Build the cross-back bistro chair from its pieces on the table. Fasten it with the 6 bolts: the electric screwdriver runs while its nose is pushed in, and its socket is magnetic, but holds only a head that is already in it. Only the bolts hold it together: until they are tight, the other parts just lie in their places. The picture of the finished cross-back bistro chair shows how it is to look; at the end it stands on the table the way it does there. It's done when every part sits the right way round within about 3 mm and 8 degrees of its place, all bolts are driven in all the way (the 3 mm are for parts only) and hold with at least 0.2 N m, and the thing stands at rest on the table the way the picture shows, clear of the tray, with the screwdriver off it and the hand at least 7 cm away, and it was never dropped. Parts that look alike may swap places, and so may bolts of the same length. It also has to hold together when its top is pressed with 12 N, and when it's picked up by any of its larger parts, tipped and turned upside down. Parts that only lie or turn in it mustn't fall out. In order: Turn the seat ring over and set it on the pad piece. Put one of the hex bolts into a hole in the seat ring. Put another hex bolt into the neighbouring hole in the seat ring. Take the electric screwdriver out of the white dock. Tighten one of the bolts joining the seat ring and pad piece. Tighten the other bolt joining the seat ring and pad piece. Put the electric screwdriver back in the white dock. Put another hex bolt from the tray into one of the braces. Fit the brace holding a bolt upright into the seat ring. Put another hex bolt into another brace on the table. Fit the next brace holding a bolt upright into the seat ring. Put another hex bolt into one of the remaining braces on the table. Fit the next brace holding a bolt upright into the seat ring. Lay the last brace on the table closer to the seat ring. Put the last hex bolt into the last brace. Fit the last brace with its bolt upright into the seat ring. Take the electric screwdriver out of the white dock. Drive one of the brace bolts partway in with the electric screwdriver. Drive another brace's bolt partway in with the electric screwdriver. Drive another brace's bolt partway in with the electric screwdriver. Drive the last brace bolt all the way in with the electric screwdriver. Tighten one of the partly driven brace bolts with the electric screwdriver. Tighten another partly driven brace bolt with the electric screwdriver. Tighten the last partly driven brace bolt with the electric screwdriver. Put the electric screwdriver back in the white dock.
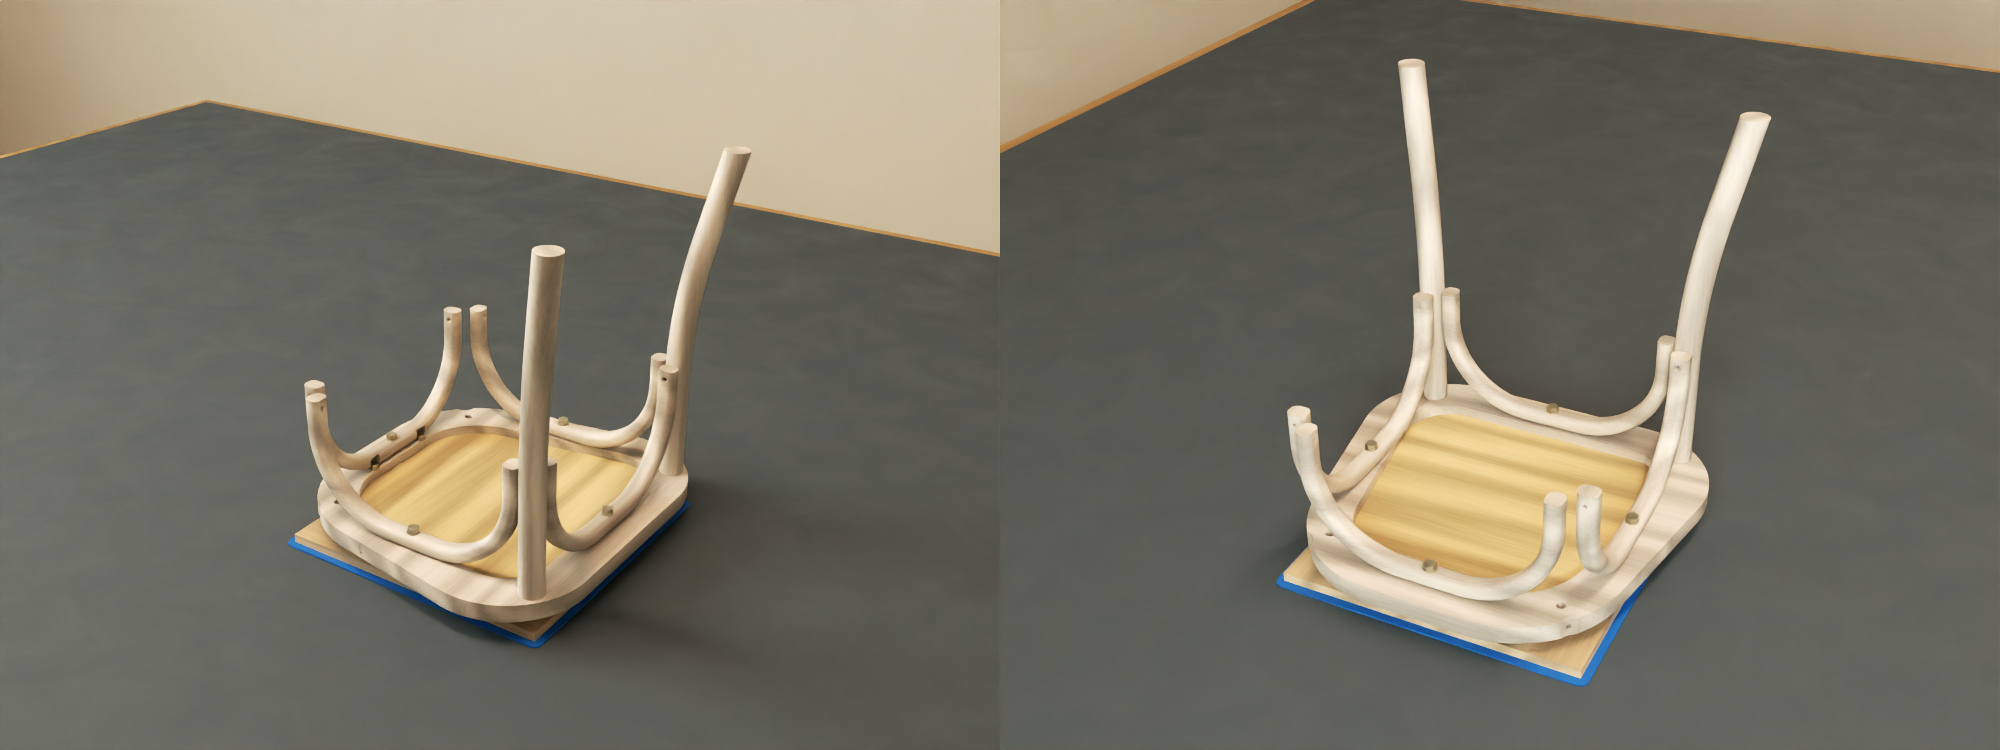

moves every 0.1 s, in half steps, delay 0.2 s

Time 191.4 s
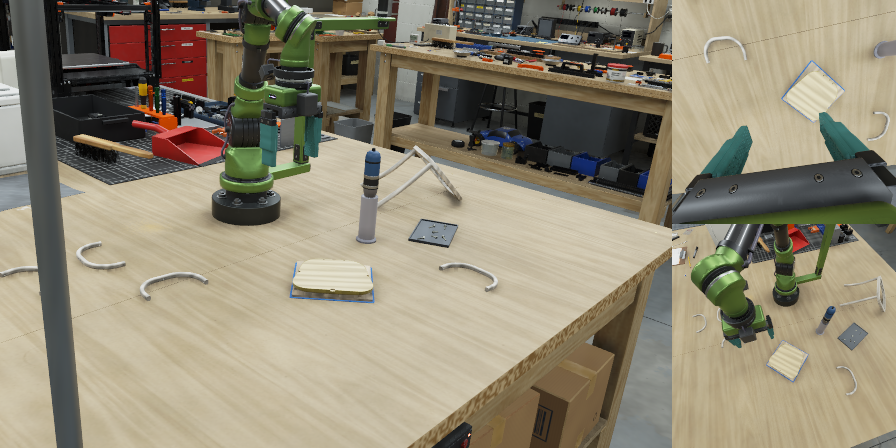C521 R484583545500600500568500573094e461522619

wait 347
R501500502500500500460
R509502512501496496460
R524506527504490491460
R540512547508480483500
R553516567510472477500
R561518579515464469464
R564520584519456464500
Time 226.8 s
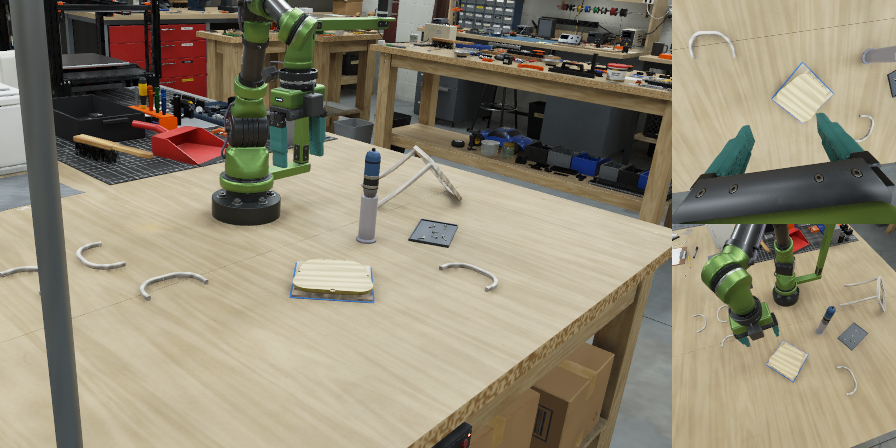C521 R489585551507600503561493579080e460521622

R563520582525454462500
R562518577528454464500
R557516574530454465500
R553512575530454467500
R549510576533454470500
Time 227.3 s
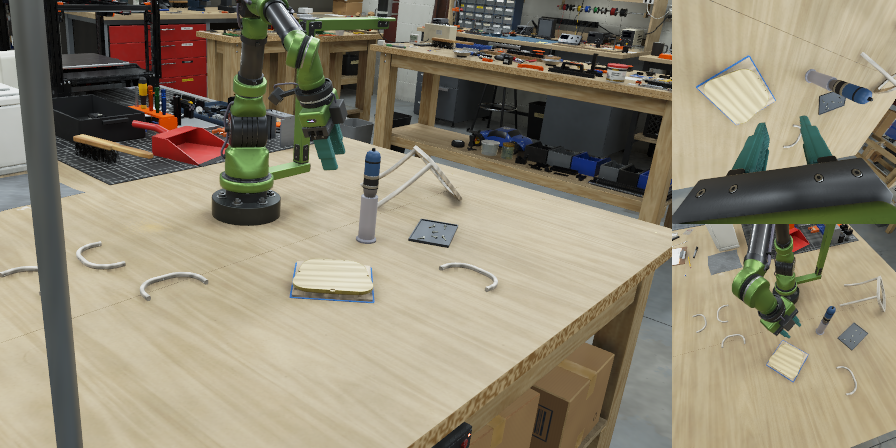C521 R506590572532590530520463591044e459520625

R547508576536454472500
R547506574538454473500
R546504572539454475500
R544504573540456479500
R542502572543456482500
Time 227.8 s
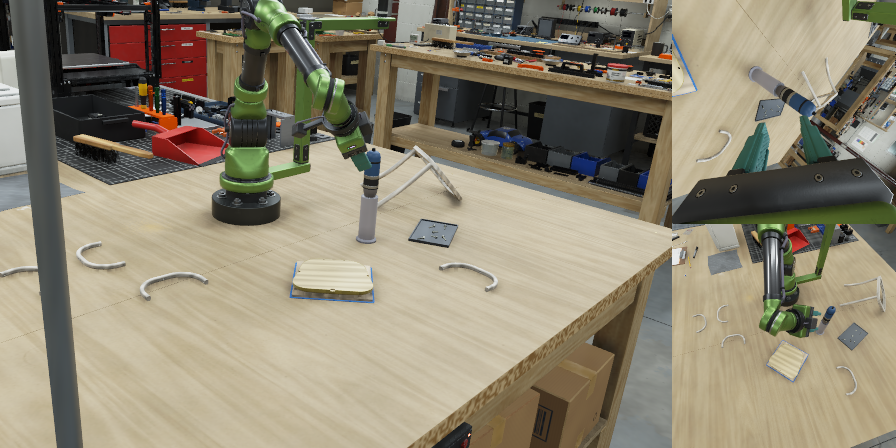C521 R520593593532563570468437571044e463525613

R545500575545456484500
R548498578544458486500
R549498582541460491500
R551500584540464495500
R553508583531472498500
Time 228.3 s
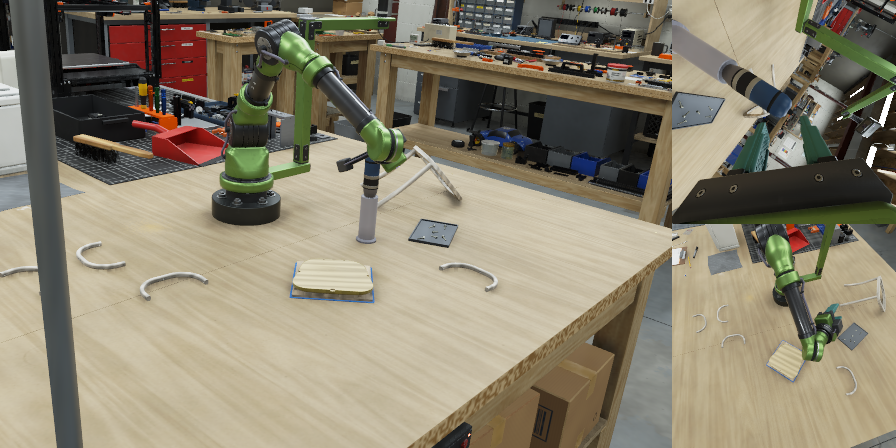C521 R532593614504525597436426521044e474540596

R555518581520482499500
R555532574511492501500
R554546570e564528530
R551558567500502500500
R546566564
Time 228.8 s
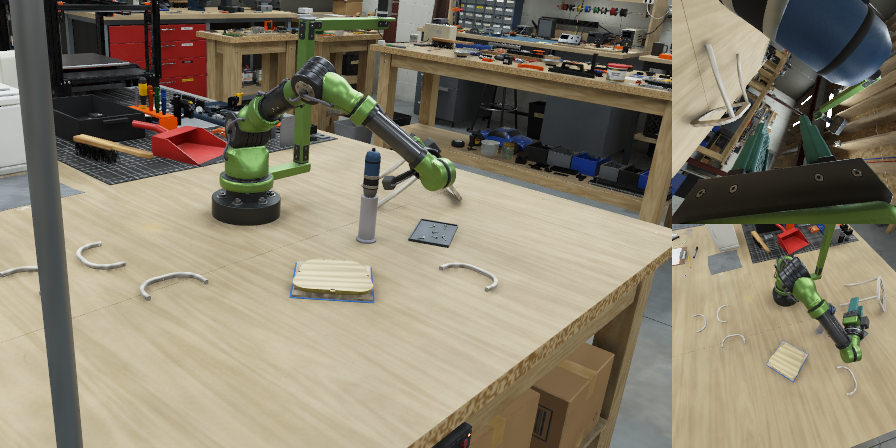C521 R547596636480500598433427486044e493556593

R543572561
R541576559
R538576558
R535572555e544548534
R525554553
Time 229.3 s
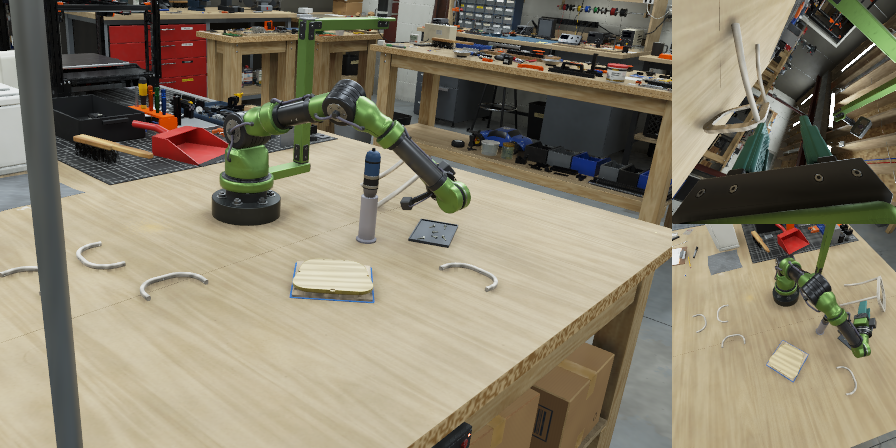C521 R559614654480498598433427485044e509568600

R512534551
R501516543
R497506534
R497500519
R499500504
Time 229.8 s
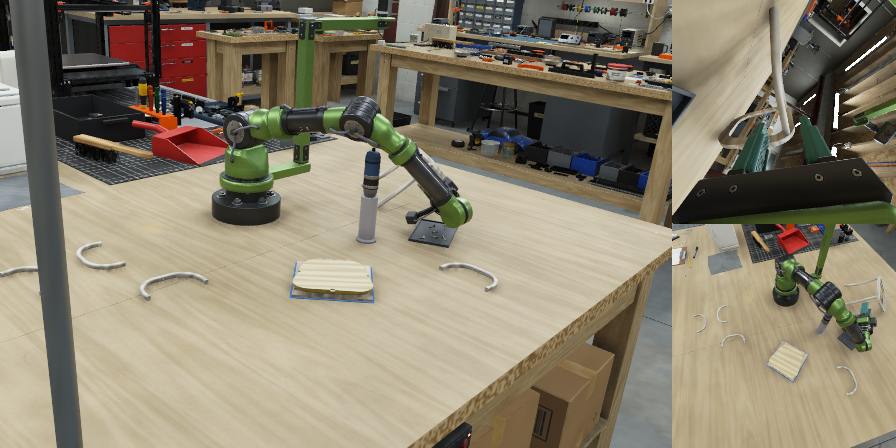C521 R564626668481499598433427486044e517576608

hold
hold
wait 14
R499500502
R497500513
R497500528
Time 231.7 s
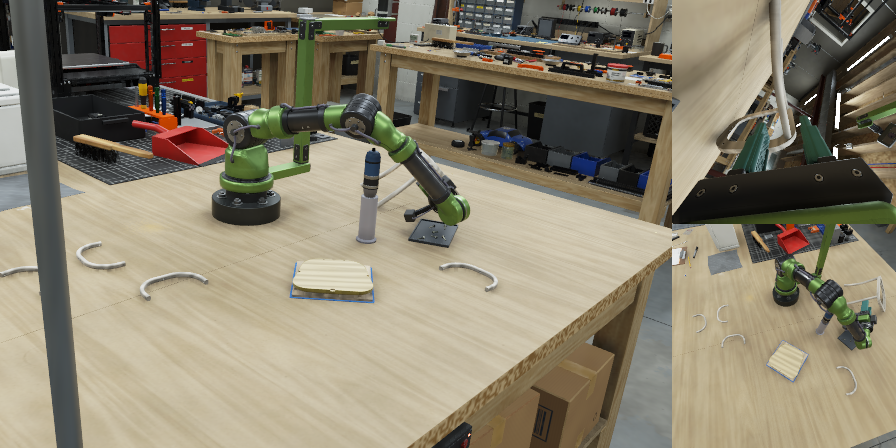C521 R564626671481500598433427487044e517575609

R496498540
R496498547498498501500
R494500541
R494500531500500500500
R496500518
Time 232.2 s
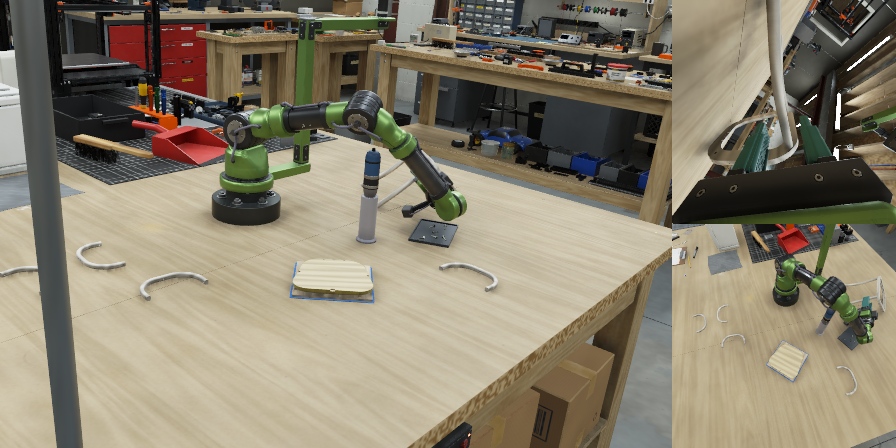C521 R563626679481500598433427487044e519573612

R500500508
hold
hold
R500500500500500500460
R500500500500500500460
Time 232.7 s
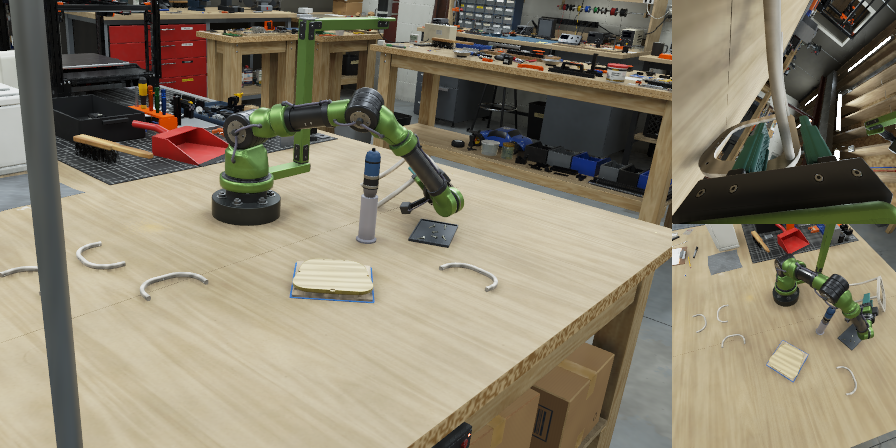C521 R562626683481500598433427487044e519572614

R500500500500500500460
hold
hold
R500500500500500500469
hold
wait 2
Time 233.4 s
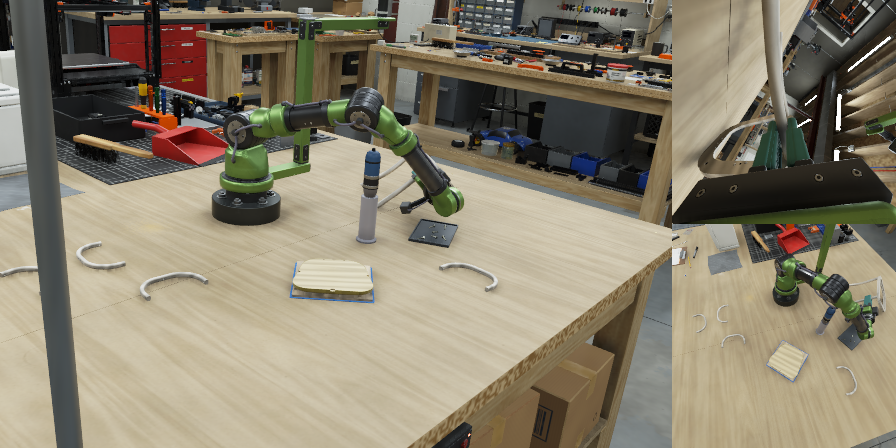C521 R562626683481500598433427487013e519572614

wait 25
R500494500
R498478499
R498458494501502502500
R502444485500504506500
R506436467499506513500e476450496
R508434444501512518500
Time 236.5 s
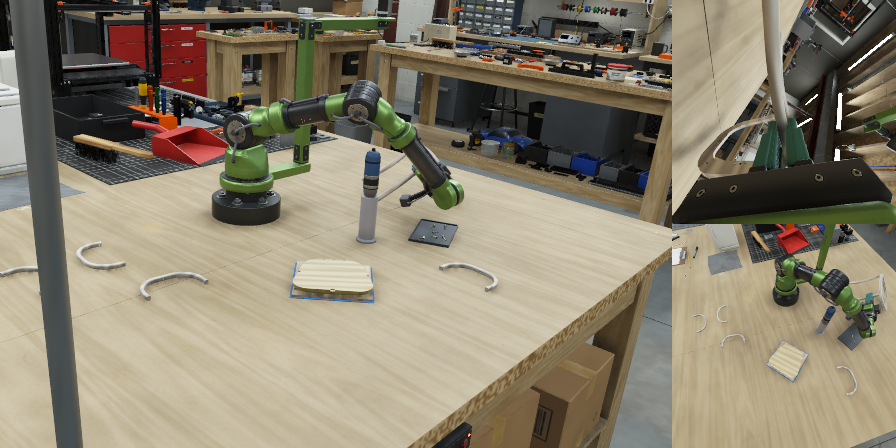C521 R562622683481500598434426488013e518568613

R509436427500516523500
R510438421499518527500
R507440419500518531500
R506446415503520534500
R503452412504522536500
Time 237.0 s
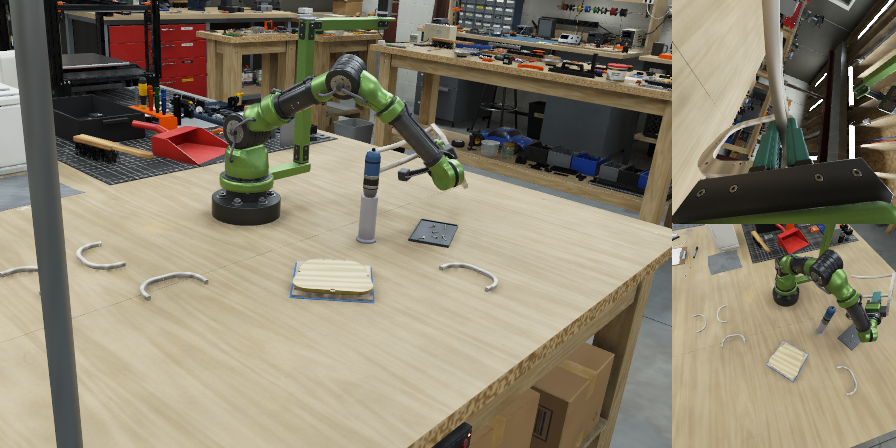C521 R564603665495499600451413497013e508555610

R496460406504524536500
R490470401506526538500
R488482402510528539500
R485490405513528540500e470482489
R482496401513528542500
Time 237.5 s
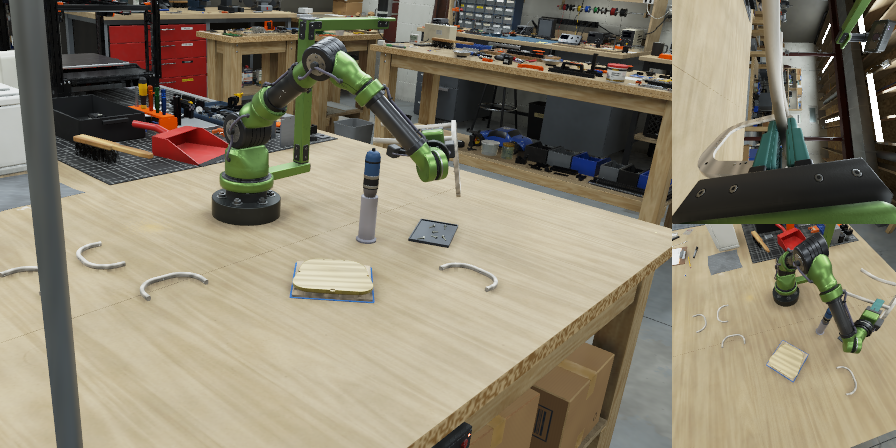C521 R563592639519498598484401501013e496545605

R479498400515530541500
R479498398519532540500
R475496397521532538500
R465498402522532537500
R456500406526534536500
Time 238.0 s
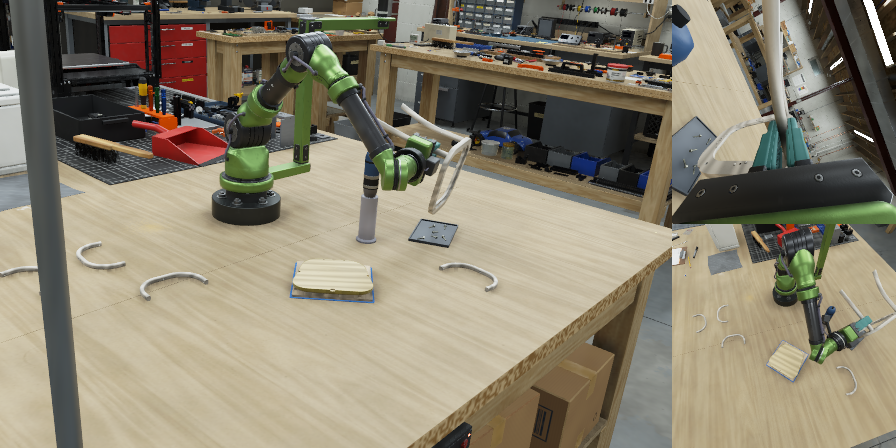C521 R558591612547497588522404485013e488542602

R453500409528534534500
R451502410530532533500
R445502411531532531500e480496493
R440502415532534529500
R437506420533534524500
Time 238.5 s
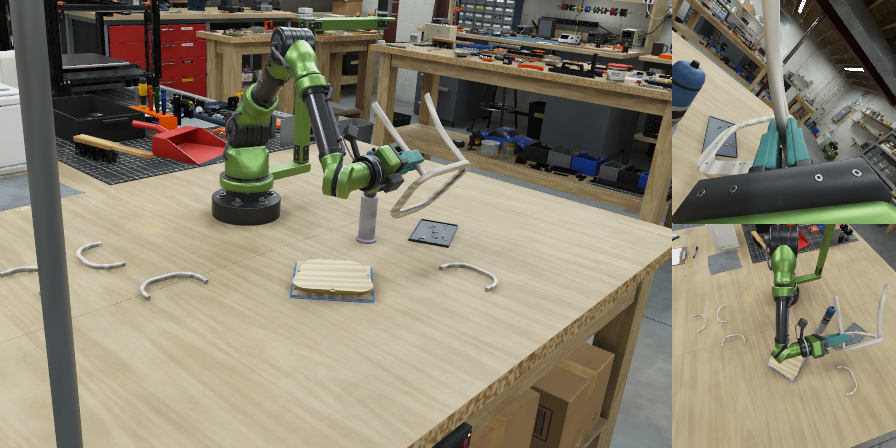C521 R545591586573498568542423452013e480540599

R436510424533534522500
R432518425534532520500
R428526426533530516500
R426536431533530514500
R426544439532530512500
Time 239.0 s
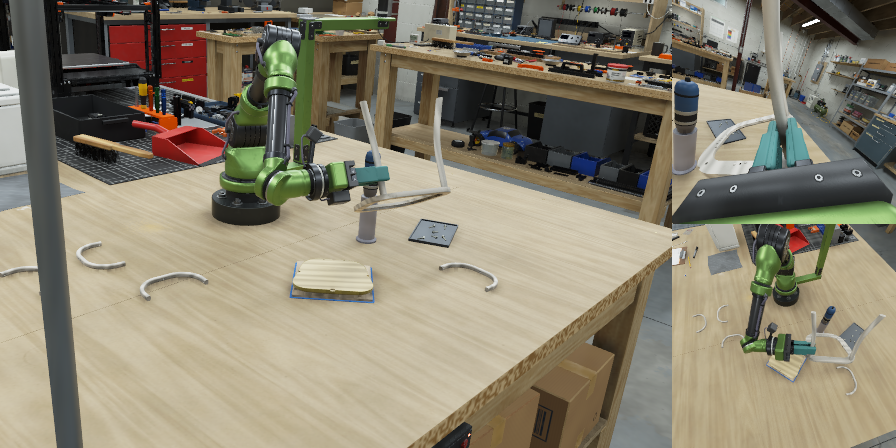C521 R527594564591498541536453419013e474539596

R426550447531528508500e485530469
R427554451529528507500
R427558453526526505500
R430560457526522503500
R436562461523520502500
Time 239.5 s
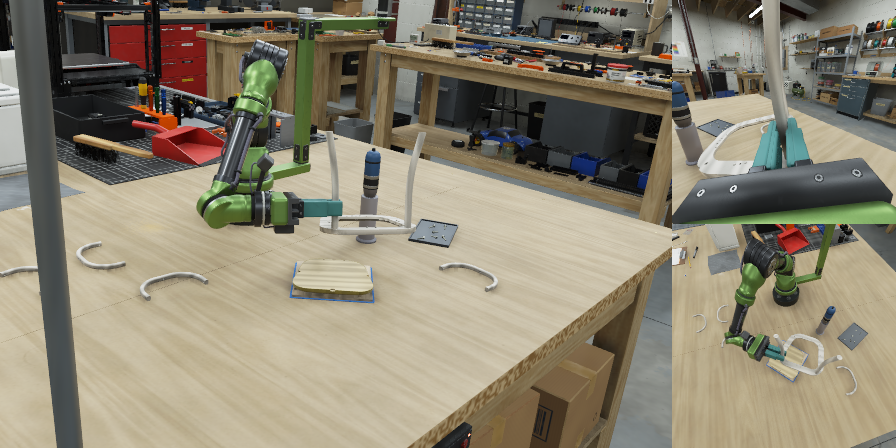C521 R506608548599499514514482403013e468547587

R448560466517516502500
R463558479513512501500
R478552489509508502500
R493540496
R500528500
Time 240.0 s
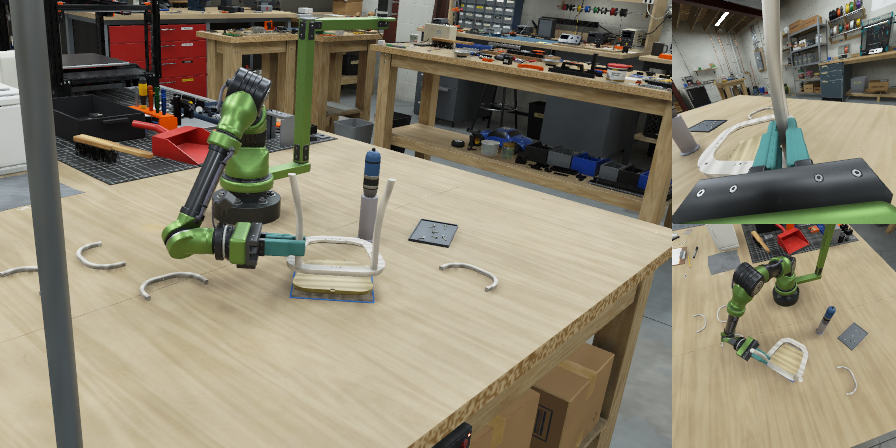C521 R492623540600500500500499400013e461560577

hold
hold
hold
R500500500
R500500500499500498500
hold
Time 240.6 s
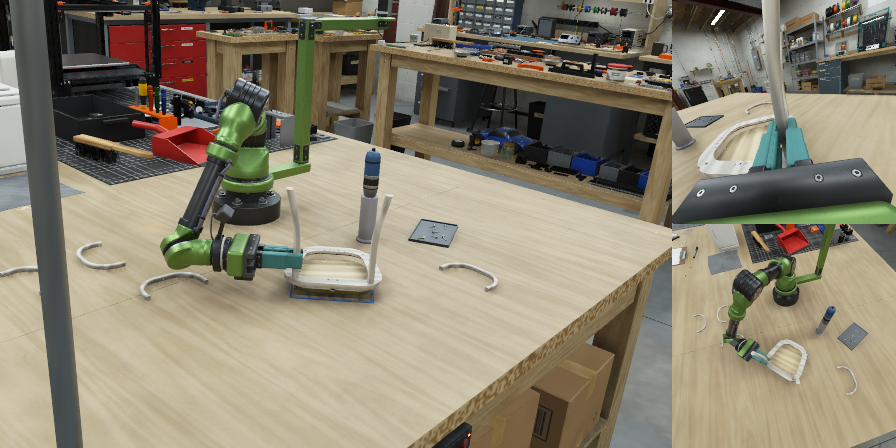C521 R492629539600500498498500400013e460564575

hold
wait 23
R502498501498500501500
R507494502495500505500
R509494504494500508500
R505500505495500505500
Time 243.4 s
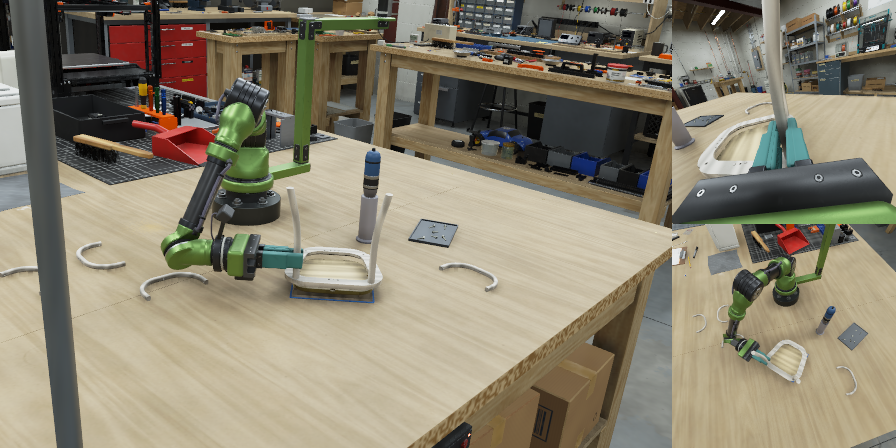C521 R492629540600500498498499400013e460564575

R501506502
R500508500
hold
R497502497
hold
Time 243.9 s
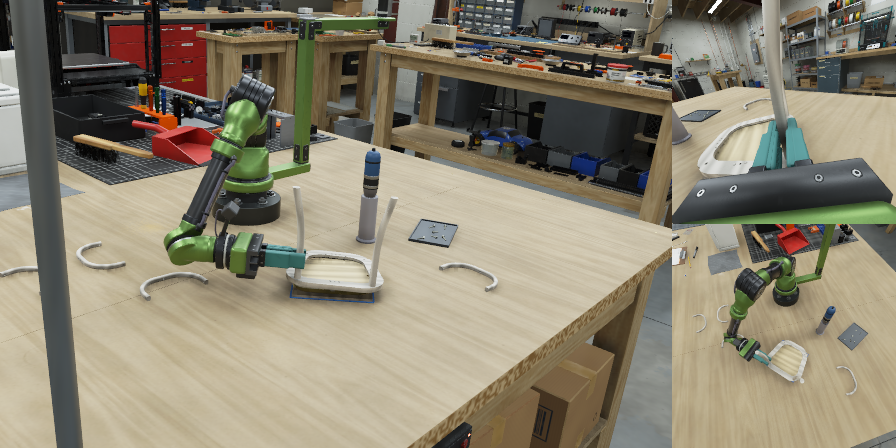C521 R493630540600504498498496400013e463563576

R497502497
R497502497501500498500
R495504497503500497500
R495506497503500497500
R497508497503500497500
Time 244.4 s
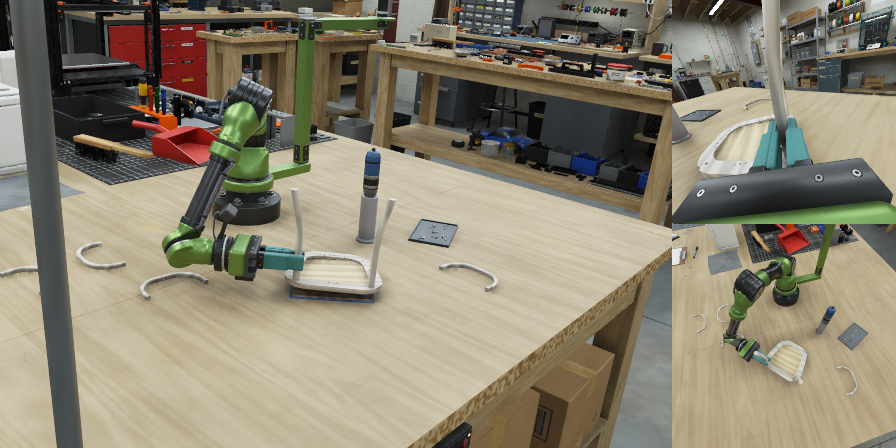C521 R492630540600504498499496400013e462564576

R497508497503500497500
R497508497503502497500
R499508498501502498500
hold
R500502500499500498500
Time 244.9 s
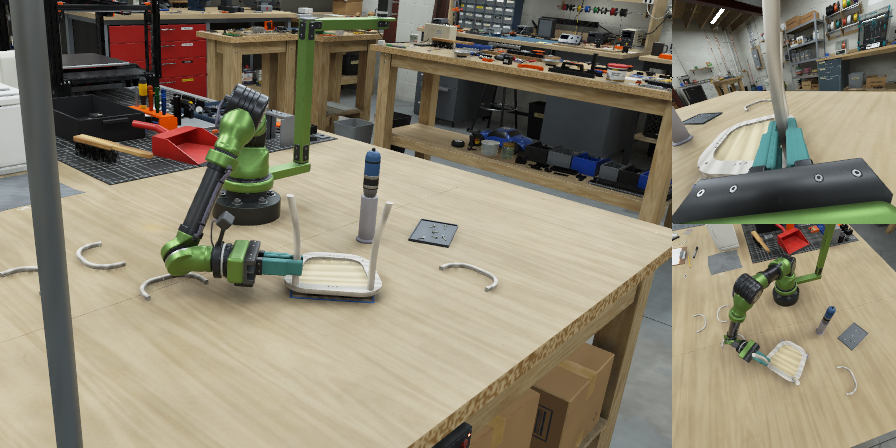C521 R492632539600501498498500400013e460567574

hold
hold
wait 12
R500500500501500502523
hold
hold
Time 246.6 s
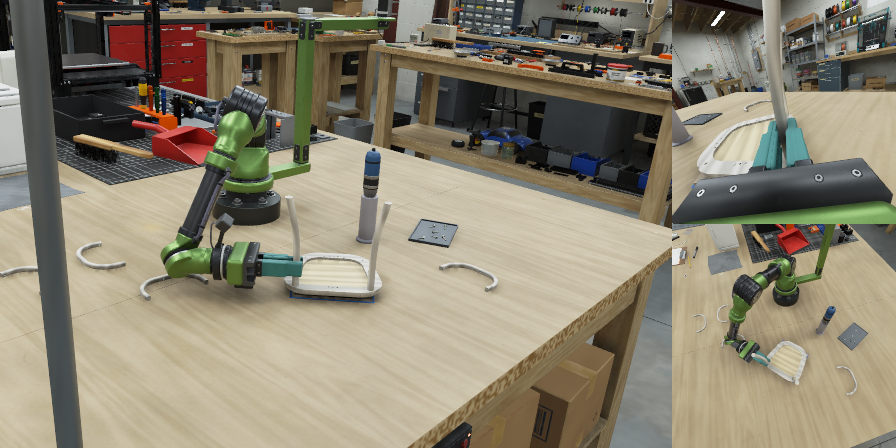C521 R492633539600500498498500400013e460568574

hold
hold
hold
hold
hold
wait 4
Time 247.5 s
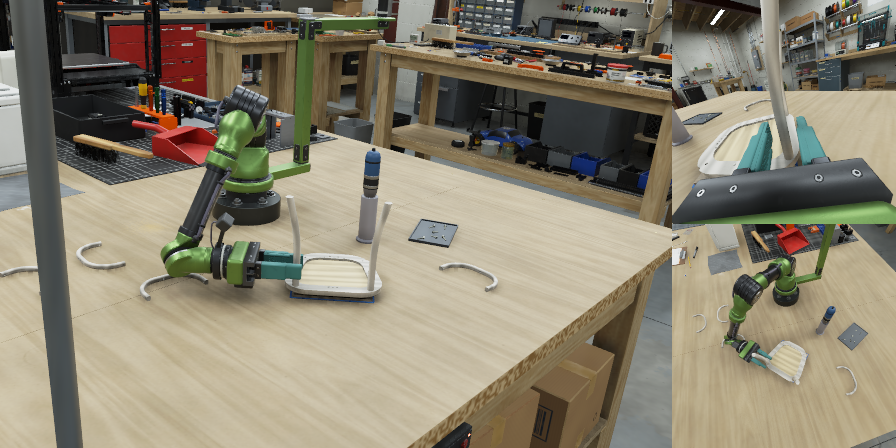C521 R492633539600500498498501400036e460567574

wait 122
R498500501
R484502502
R466500503498500501489
R454496506496500501500
R453488510493498504500
R473472524486496510500e492460517
R498456538477492516500
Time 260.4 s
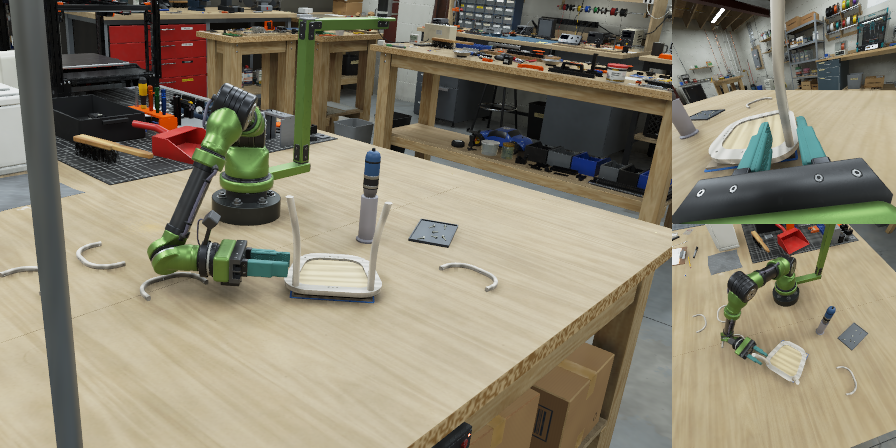C521 R484632540600501498498498400036e454567574

R520442551466488521500
R534436557459484525500
R545438558454478529500
R546444556450474530500
R547452554450472530500
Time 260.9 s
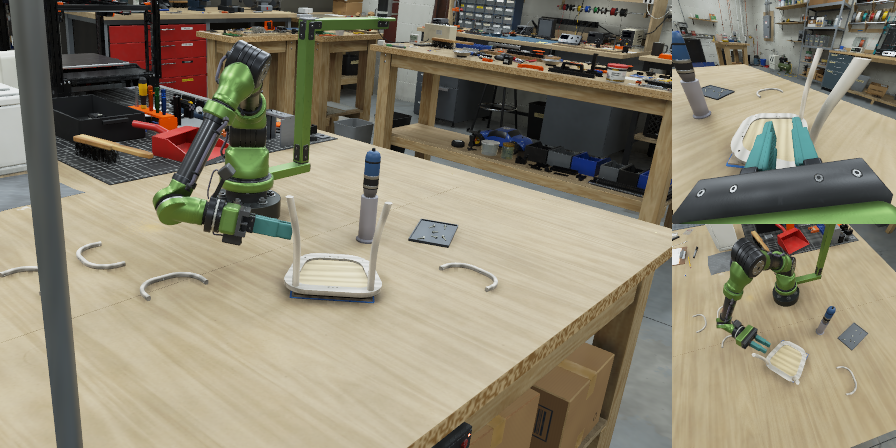C521 R487618552598521505511471405025e459548585

R548462555451470527500
R547470554451466526500
R546476550451464526500
R545482546453464525500
R544488542457462524500
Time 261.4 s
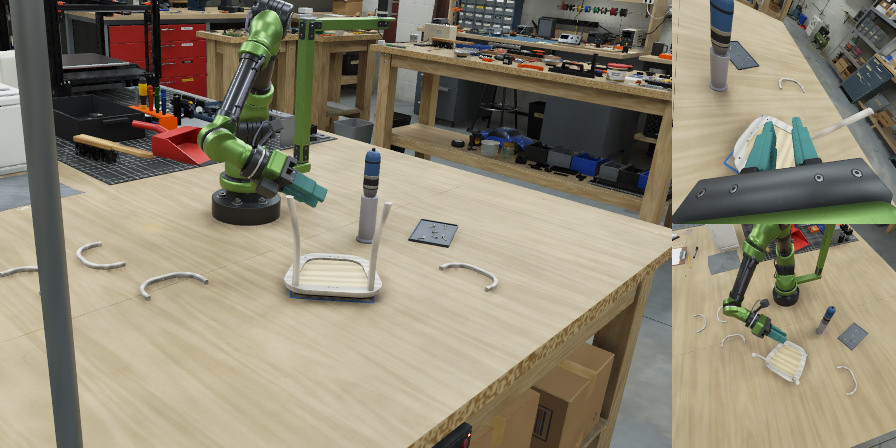C521 R500607567585551514547439436025e469527611

R544494540456460522500
R546496541458458522500
R544496540458456522500
R543496536460456521500
R542498534462454521500
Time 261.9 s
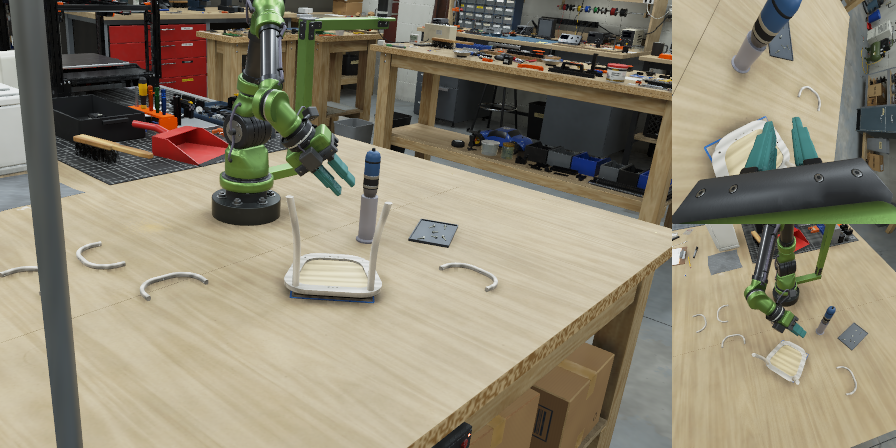C521 R512605579565574516576436487025e464519632

R544500532462452521500
R544500532464452520500
R542498534466452521500
R540498533466452521500
R540498533468450521500
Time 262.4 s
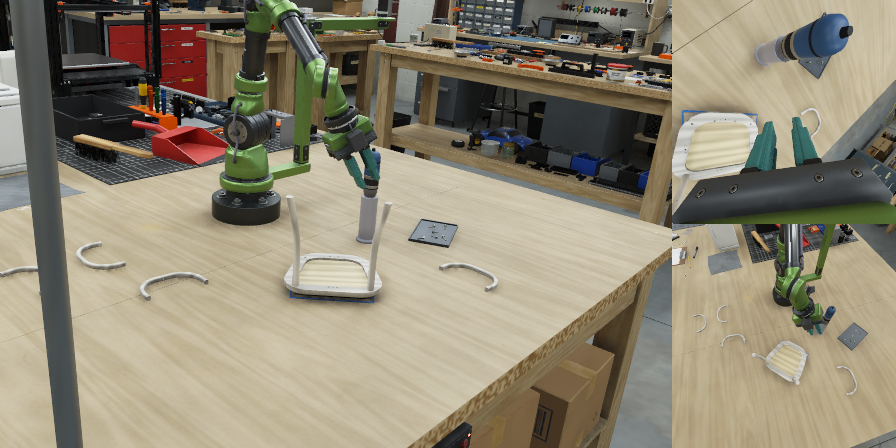C521 R524605588542590510580457543025e460517639

R542498532469448523500
R542498532471448522500
R542498532473448522500
R543496530473448524500
R544496532474450526500
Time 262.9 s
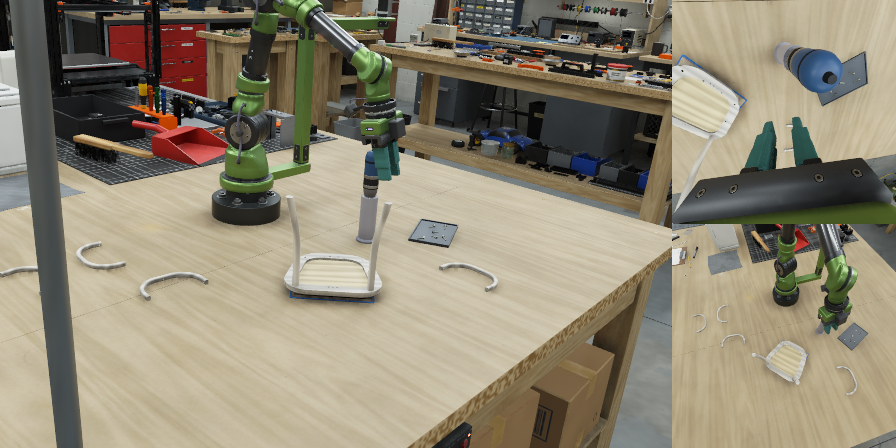C521 R536604597520598497553491584025e465518641

R544496534474448526500e548512516
R545498536476448527500
R545502536477448529500
R543508536477448529500
R543514536477450531500
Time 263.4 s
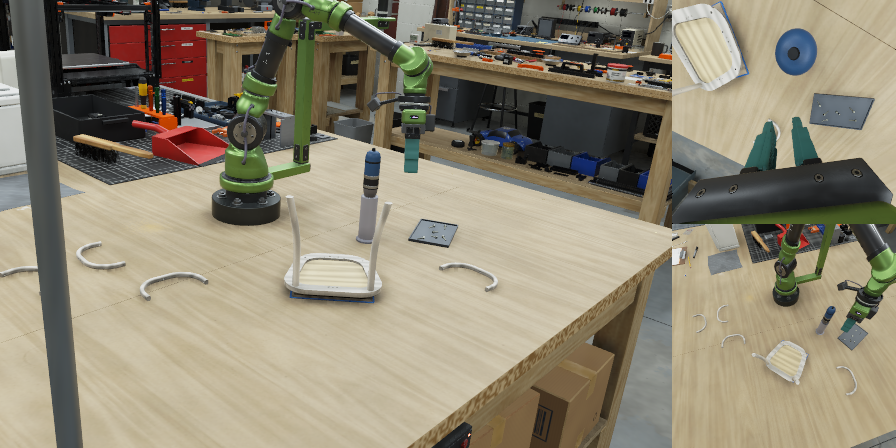C521 R548603606501598478504522598025e477521644

R541518537480450532500
R541520539480450532500
R539526539480450532500
R536532540478452535500
R534538543479454537500e557546526
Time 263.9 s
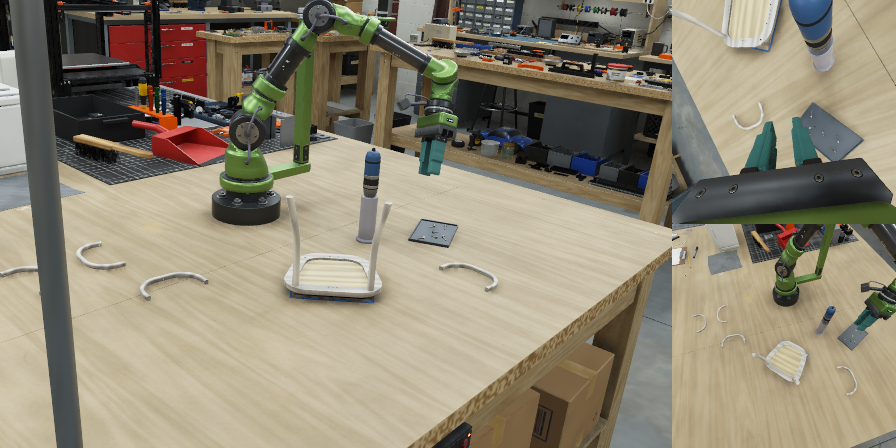C521 R558607616489590458456533583025e492528650

R537544546479454539500e561554519
R538552548480456541500e562564523
R537558552480458541500e563572525
R539564552481462538500e559582528
R538568548482466534500e555588527
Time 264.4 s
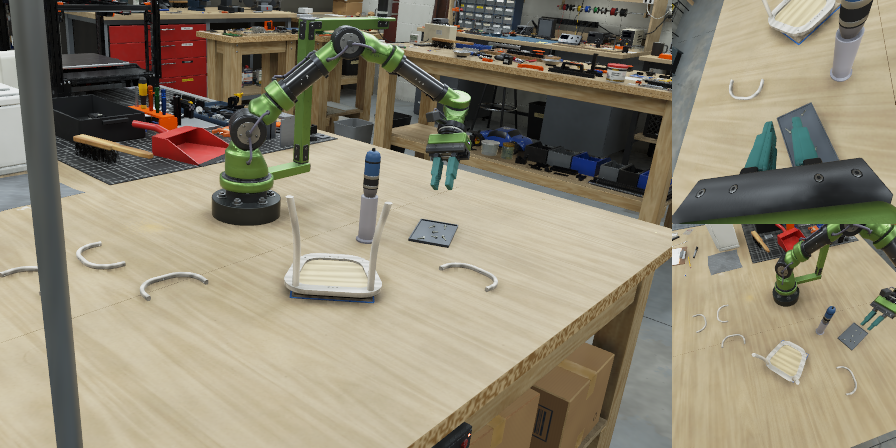C521 R569620629482572433412519544025e509542657

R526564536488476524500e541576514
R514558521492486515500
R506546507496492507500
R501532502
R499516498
